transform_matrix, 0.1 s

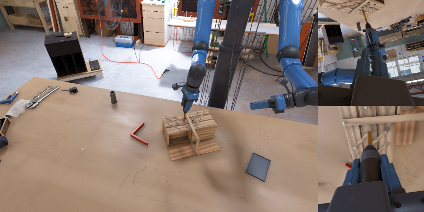R 598 -222 256, 1 -17 -99, 82 57 -8, 34. L 632 91 359, -4 -88 -47, 88 -25 40, 10. Base. Camera 1379 -142 948, -72 -21 -67, -27 96 -1
right matrix: -0.577 0.817 0.014 0.598 0.804 0.571 -0.167 -0.222 -0.144 -0.085 -0.986 0.256; gripper: 0.034
left matrix: 0.471 0.882 -0.037 0.632 0.398 -0.250 -0.882 0.091 -0.787 0.400 -0.469 0.359; gripper: 0.010
base: 0.000 0.000 0.000

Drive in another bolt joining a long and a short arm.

right matrix: -0.576 0.817 0.024 0.596 0.804 0.571 -0.164 -0.222 -0.147 -0.075 -0.986 0.252; gripper: 0.000
left matrix: 0.471 0.882 -0.037 0.632 0.399 -0.250 -0.882 0.091 -0.787 0.400 -0.469 0.359
base: 0.000 0.000 0.001
